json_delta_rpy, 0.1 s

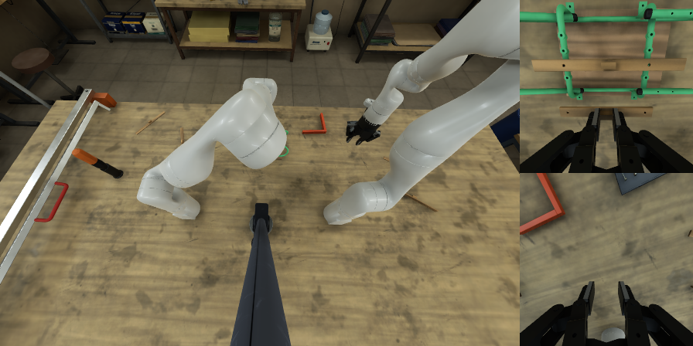R 364 -406 155, 0 1 -100, -32 -95 -1, 34. L 345 21 110, 0 1 -100, -4 -100 -1, 17. Camera -101 2 803, 41 1 -91, 3 -100 0

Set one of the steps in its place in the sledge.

{"right": {"position": {"x": -2.6, "y": -24.2, "z": -0.5}, "rotation": {"roll": 0.0, "pitch": 0.0, "yaw": -1.0}}, "left": {"position": {"x": -0.4, "y": -1.1, "z": -4.5}, "grip": 0.16}}
